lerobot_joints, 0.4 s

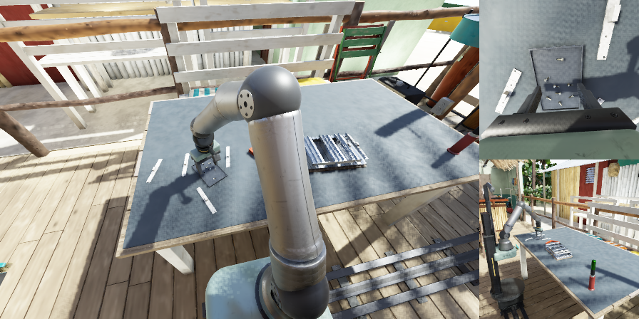R joints -6 30 17 106 -11 42 -2, 526 169 31, 5 4 -100, -49 87 1, 70. Torso joints 380. Base. Camera 10 134 629, 66 -14 -74, -20 -98 0
{"j1.pos": -5.8, "j2.pos": 30.4, "j3.pos": 16.5, "j4.pos": 105.6, "j5.pos": -11.3, "j6.pos": 42.1, "j7.pos": -1.5, "grip.pos": 64, "t1.pos": 379.5, "forward.pos": 0.0, "left.pos": 0.0, "turn_left.pos": 0.0}

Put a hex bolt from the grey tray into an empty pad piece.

{"j1.pos": 5.7, "j2.pos": 29.6, "j3.pos": 26.5, "j4.pos": 112.5, "j5.pos": -8.9, "j6.pos": 22.1, "j7.pos": -19.1, "grip.pos": 10, "t1.pos": 379.5, "forward.pos": 0.0, "left.pos": 0.0, "turn_left.pos": 0.0}
